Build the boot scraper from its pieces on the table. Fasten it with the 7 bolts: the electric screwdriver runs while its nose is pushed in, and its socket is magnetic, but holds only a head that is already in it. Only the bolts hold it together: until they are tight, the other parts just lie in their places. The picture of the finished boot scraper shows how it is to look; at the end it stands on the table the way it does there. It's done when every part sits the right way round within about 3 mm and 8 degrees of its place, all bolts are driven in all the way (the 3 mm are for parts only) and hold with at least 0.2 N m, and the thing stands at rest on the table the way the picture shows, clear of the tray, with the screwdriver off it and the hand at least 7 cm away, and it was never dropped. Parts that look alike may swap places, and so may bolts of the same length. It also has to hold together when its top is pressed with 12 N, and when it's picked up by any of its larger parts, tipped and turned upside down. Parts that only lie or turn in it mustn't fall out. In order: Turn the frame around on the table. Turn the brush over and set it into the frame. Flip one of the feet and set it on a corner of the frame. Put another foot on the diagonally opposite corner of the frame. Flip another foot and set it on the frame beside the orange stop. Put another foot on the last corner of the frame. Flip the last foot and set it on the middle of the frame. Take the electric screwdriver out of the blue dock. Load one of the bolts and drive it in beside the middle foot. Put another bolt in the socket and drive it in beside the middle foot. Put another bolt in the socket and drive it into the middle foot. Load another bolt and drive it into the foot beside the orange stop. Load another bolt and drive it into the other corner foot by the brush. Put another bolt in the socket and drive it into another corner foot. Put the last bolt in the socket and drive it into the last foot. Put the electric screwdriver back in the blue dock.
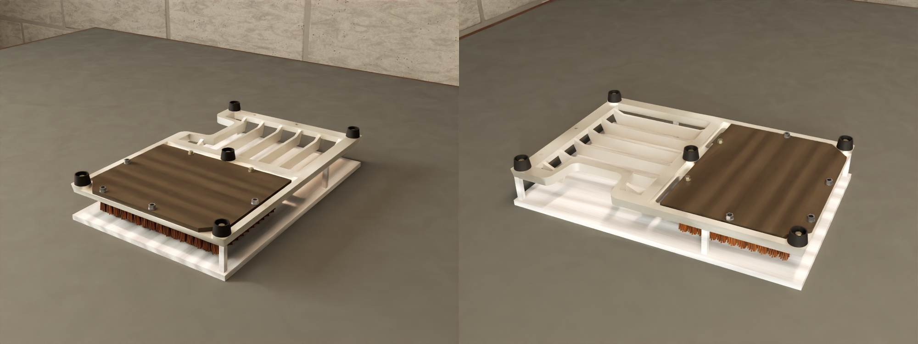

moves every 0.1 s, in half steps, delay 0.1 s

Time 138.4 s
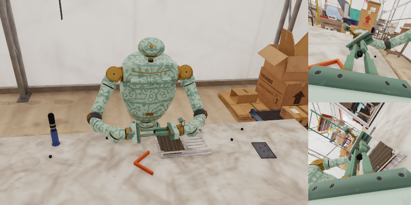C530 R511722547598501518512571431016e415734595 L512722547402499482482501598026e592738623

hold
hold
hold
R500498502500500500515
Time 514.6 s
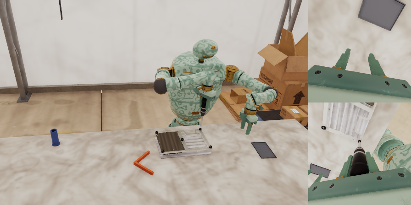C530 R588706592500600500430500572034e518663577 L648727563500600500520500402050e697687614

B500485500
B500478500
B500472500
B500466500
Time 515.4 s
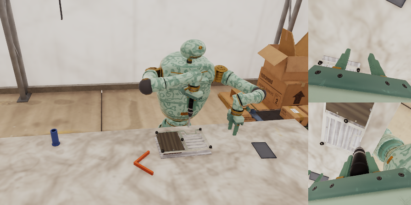C530 R562706588500600500430500572034e489663572 L622727559500600500520500402050e668687609

L497498501 B500441501
B500437501
B500434500
B500432500
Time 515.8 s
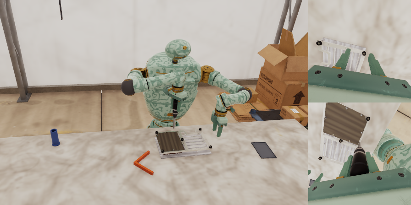C530 R536706583500600500430500571034e462663567 L596727554500600500520500402050e642687604

B500431500
B500430500
B500430500
B500430500
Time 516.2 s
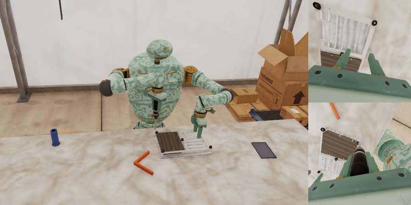C530 R506706578500600500430500571034e432663562 L566727549500600500520500402050e611687599

B500431500
B500433500
B500435500
B500438500
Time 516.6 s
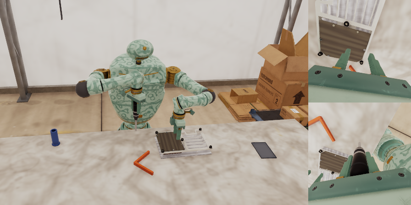C530 R476706573500600500430500571034e403663557 L537727544500600500520500402050e582687594

B500442501
B500446501
R502496501 B500451500
B500456500
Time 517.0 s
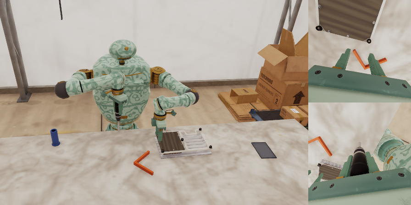C530 R452706569500600500430500571034e380663553 L512727540500600500520500402050e559687591

B500462500
B500468500
B500474500
B500480500
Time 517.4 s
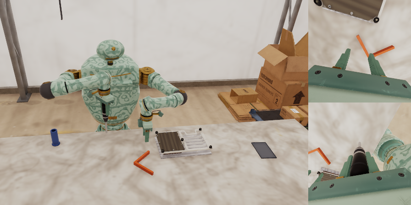C530 R436706566500600500430500571034e365663551 L497727538500600500520500402050e545687588

B500487500
B500494500
hold
hold
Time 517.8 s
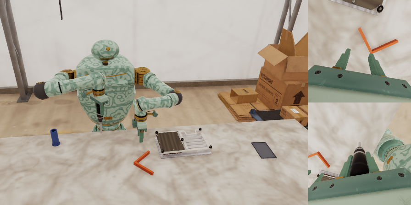C530 R431706566500600500430500571034e362663550 L492727537500600500520500402050e541687588

hold
hold
hold
hold
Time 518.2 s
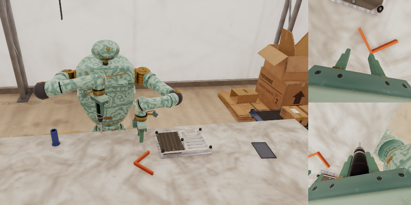C530 R431706566500600500430500571034e362663550 L492727537500600500520500402050e541687588

hold
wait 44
R491496501
R478492501
R456486497
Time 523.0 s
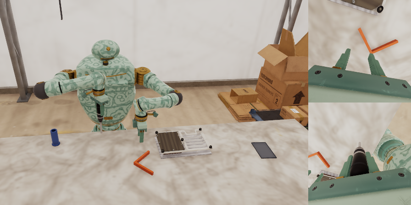C530 R430706566500600500430500571034e360663551 L492727537500600500520500402050e541687588

R434482493
R415480493
R403478493
R397476491
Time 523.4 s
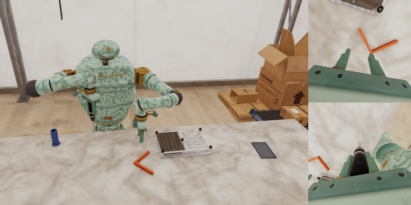C530 R415703564501600500430500571034e341662556 L492727537500600500520500402050e541687588

R396476493
R396476493
R395474490
R395474490
